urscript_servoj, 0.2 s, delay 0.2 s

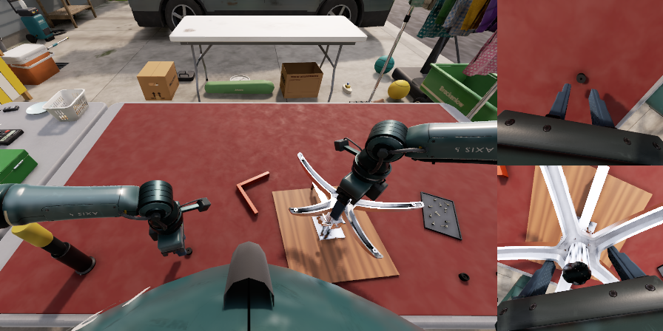R joints 100 54 -123 112 -94 64 18, 410 -250 151, 0 1 -100, 63 -78 -1, 88. L joints 66 48 -102 116 -119 71 -1, 344 178 58, 0 -1 -100, -97 -25 0, 32. Torso joints 450. Base. Head 0 47. Camera 109 0 617, 68 0 -73, 0 -100 0
servoj([1.7523, 0.9346, -2.1541, 1.9515, -1.6320, 1.1120, 0.3200]) # right
rq_move(50) # right
servoj([1.1458, 0.8339, -1.7719, 2.0180, -2.0743, 1.2478, -0.0189]) # left
rq_move(181) # left
set_torso([0.450])
set_base([0.000, 0.000, 0.0000])
set_head([0.0009, 0.8215])

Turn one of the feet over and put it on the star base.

servoj([1.8994, 0.9698, -2.1225, 2.0021, -1.5127, 1.2301, 0.2928]) # right
servoj([1.1507, 0.8363, -1.7693, 2.0238, -2.0691, 1.2531, -0.0187]) # left
set_torso([0.447])
set_base([0.000, 0.000, -0.0001])
